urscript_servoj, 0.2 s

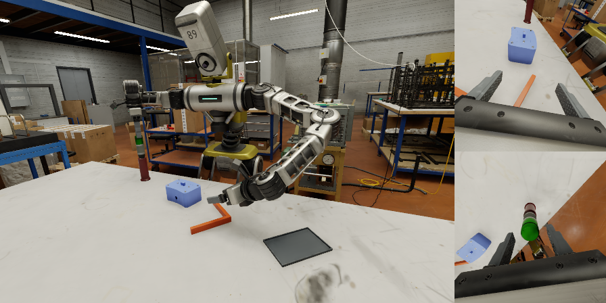R joints 85 92 -68 142 -77 101 -91, 252 -314 228, 1 -1 -100, -62 -79 0, 60. L joints 60 59 -88 85 -34 71 -110, 370 181 72, -30 -86 -42, -94 33 0, 100. Torso joints 379. Base. Camera 934 491 406, -86 -44 -28, -44 90 -5
servoj([1.4921, 1.6083, -1.1875, 2.4814, -1.3401, 1.7560, -1.5849]) # right
rq_move(117) # right
servoj([1.0412, 1.0317, -1.5391, 1.4867, -0.5914, 1.2455, -1.9186]) # left
rq_move(23) # left
set_torso([0.379])
set_base([0.000, 0.000, 0.0000])

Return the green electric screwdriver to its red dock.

servoj([1.5426, 1.5744, -1.1198, 2.4436, -1.2514, 1.8425, -1.5675]) # right
servoj([1.0415, 1.0320, -1.5392, 1.4875, -0.5919, 1.2451, -1.9180]) # left
